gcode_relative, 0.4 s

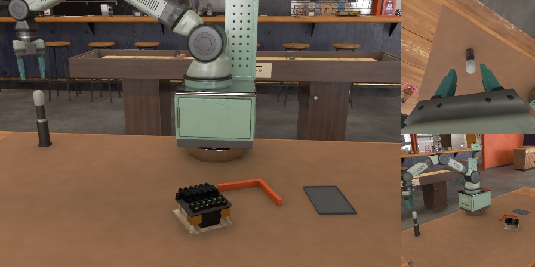R -27 -653 258, -1 0 -100, -61 79 0, 56. Camera 1282 79 502, -94 -10 -32, -10 99 0

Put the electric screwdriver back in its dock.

G91 G1 X-2.3 Y-2.4 Z1.6
